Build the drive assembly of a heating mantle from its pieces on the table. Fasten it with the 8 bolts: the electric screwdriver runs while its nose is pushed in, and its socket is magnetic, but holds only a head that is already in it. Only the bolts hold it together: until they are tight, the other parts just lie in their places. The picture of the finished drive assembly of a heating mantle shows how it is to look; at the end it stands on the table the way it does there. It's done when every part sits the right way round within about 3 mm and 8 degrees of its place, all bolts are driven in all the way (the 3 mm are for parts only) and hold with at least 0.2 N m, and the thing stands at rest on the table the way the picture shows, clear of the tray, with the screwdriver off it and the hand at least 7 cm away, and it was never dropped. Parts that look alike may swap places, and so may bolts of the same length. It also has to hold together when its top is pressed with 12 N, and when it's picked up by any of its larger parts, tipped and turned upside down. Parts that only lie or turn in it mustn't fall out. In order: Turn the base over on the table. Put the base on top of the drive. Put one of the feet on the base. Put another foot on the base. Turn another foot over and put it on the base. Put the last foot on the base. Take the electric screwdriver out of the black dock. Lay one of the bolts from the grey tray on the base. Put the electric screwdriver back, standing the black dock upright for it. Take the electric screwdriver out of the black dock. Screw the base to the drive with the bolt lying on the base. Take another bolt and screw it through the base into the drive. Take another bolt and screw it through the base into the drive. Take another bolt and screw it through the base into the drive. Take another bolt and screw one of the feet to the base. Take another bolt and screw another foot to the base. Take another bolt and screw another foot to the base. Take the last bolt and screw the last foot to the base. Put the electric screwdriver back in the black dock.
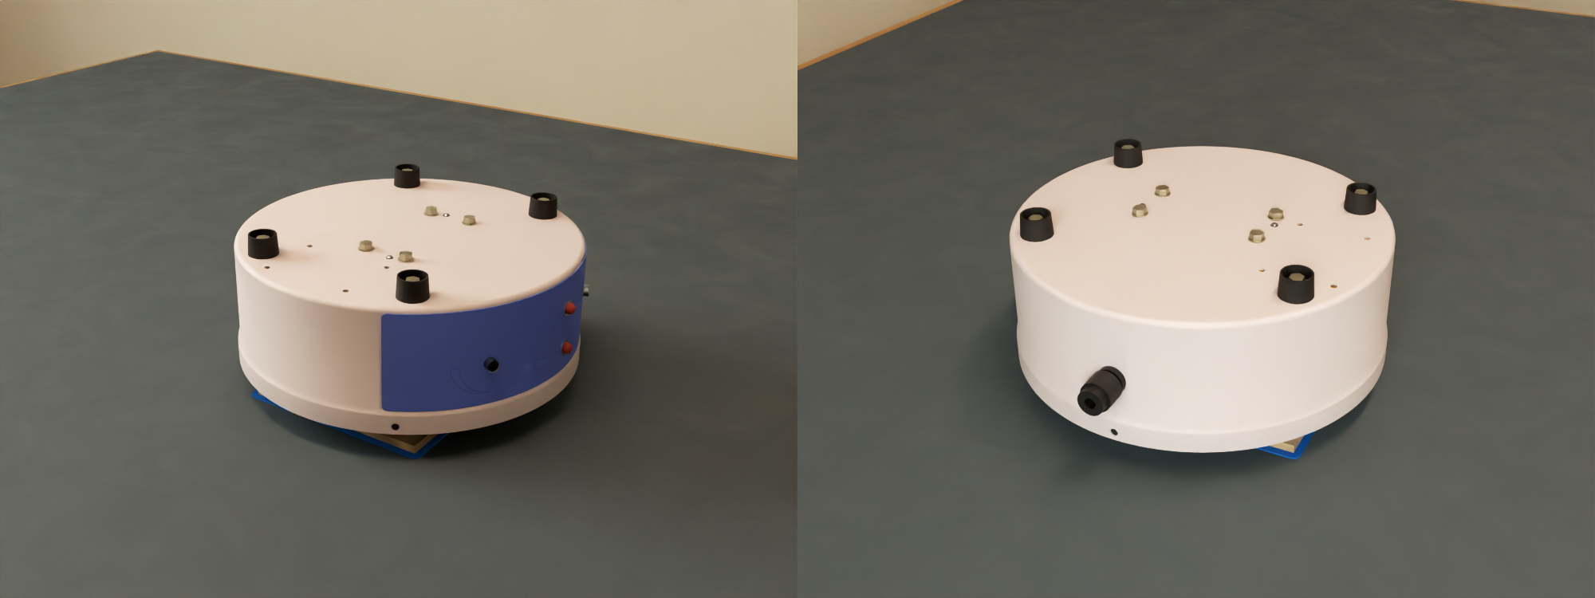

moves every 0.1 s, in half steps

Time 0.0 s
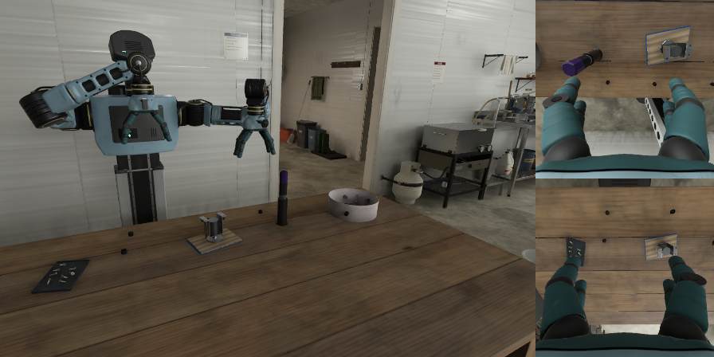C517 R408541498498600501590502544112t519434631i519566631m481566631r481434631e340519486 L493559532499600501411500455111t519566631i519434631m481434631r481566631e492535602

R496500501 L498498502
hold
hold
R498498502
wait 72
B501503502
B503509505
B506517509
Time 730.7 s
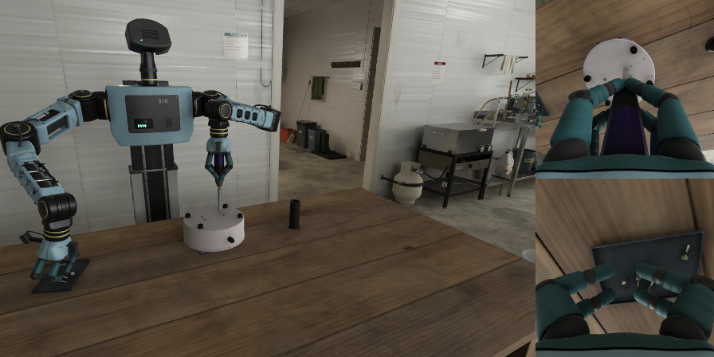C517 R360630440479598498496501600023t519481609i519520610m481520609r481481610e318543487 L462575515498600497599502512000t520507628i519492629m481493629r481508629e504534578

hold
L500498502
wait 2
Le495520495
hold
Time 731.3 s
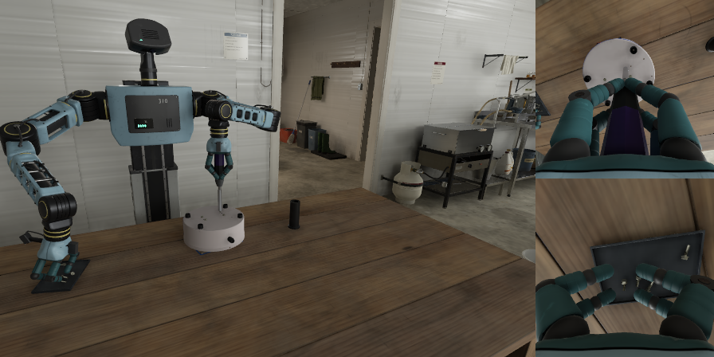C517 R360630440479598498496502600023t519481609i519520610m481520609r481481610e317543487 L462576515498600497599503512000t520507628i519492629m481493629r481508629e504535578

hold
hold
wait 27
L500498502
L500502502
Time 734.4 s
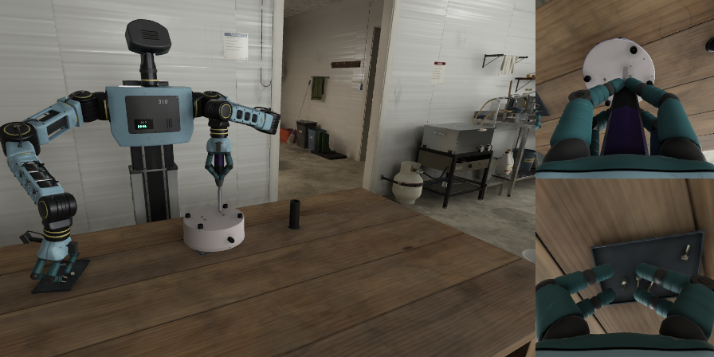C517 R360630440479598498496501600023t519481609i519520610m481520609r481481610e317543487 L462576515498600497599503512000t520507628i519492629m481493629r481508629e503537578

L498504502
hold
hold
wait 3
Rt500503500i500497499m500497499r500503499 L499502504
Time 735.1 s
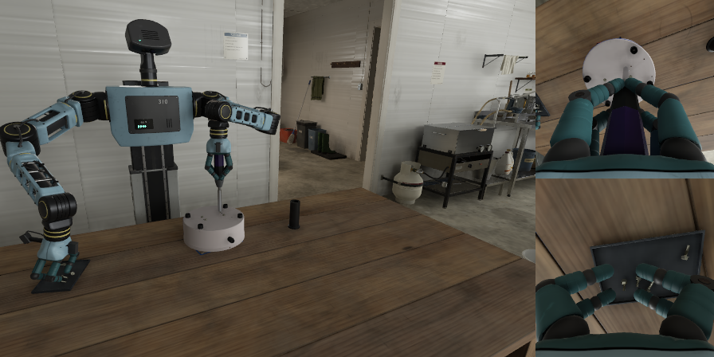C517 R360630440479598498496502600023t519481609i519520610m481519609r481481610e317543487 L462576515498600497599502512000t520507628i519492629m481494629r481508629e503537578

R499504504500508500500t500501499i500497498r500503498 L499504504
R499512504500518500500t500503498i500494497m500494497r500506497
R499518504500524500500t500505498i500492496m500492496r500508496 L502506502
R501518504500526498500t500505498i500492496m500493496r500507496
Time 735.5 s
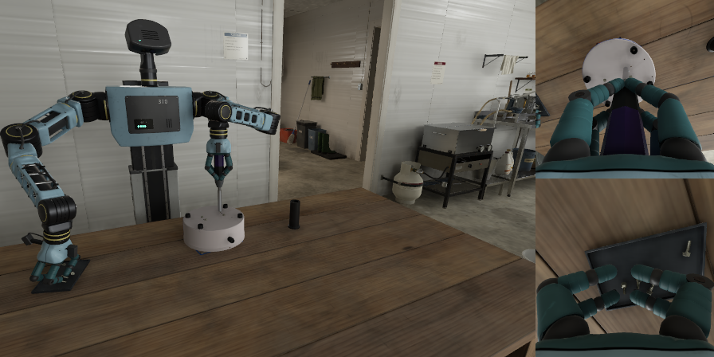C517 R360632440479598500504501600015t519484607i519515607m481514607r481486607e319545487 L462576515498600497599502512000t520507628i519492629m481494629r481508629e503537578

R501516504500518500500t500504498i500494497m500494497r500506497
R499512504500510500500t500504499i500495499m500496499r500505499 L500504502
R500508502m500497500
Rt500503500m500497500 L500506502
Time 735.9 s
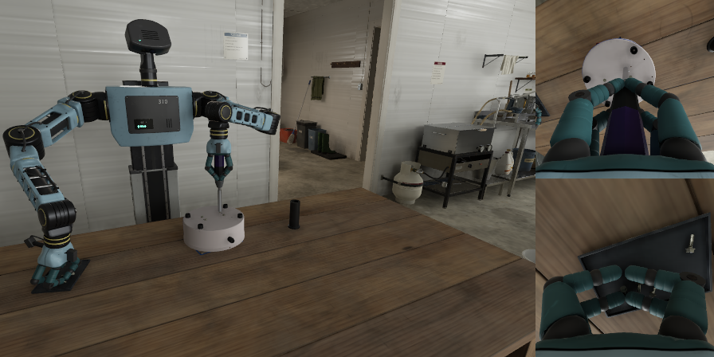C517 R360635440479598502513501599002t519490606i519508605m481508605r481493605e320546487 L462577515498600497599502512000t520507628i519492629m481494629r481508629e503537578

Rt500498503i500505504m500505504r500495504
R502500502t500500503i500501504m500501504r500499504
Rt500502503i500498504m500498504r500502504
Rt500504501i500497502m500498503r500502503
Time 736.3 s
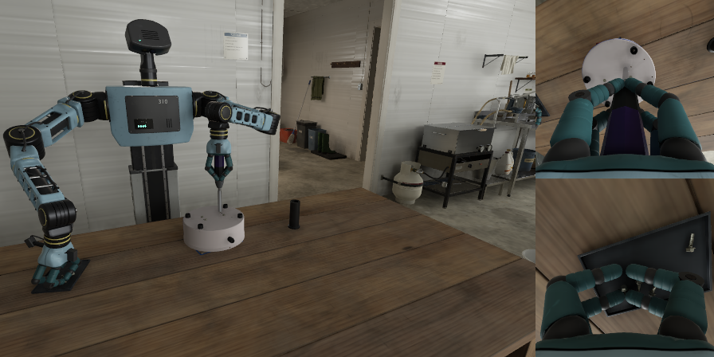C517 R360634440480598501513501599002t519491609i519508609m481508607r481493607e320546487 L462577515498600497599502512000t520507628i519492629m481494629r481508629e503537578

Rt500505500i500496501m500497502r500503502 L500506502
R498502500t500500499i500499500m500501501r500499501
R498500500t500501498i500498497m500499499r500501499
Ri500497497m500498499r500502499
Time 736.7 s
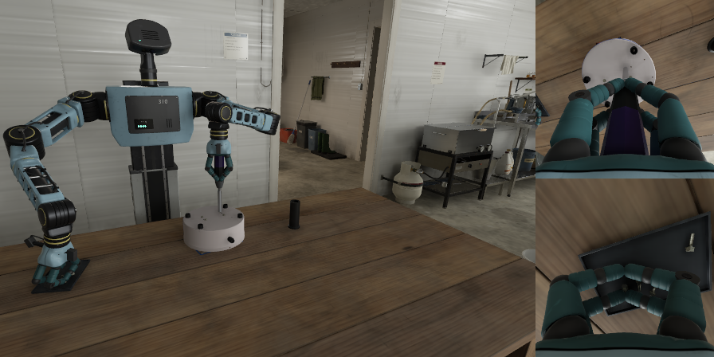C517 R360634440480598501513501599000t519492608i519507609m481507608r481494608e320546487 L462577515498600497599502512000t520507628i519492629m481494629r481508629e503538578

R500500502t500502499m500497499r500503499 L500506502
hold
hold
L500504502
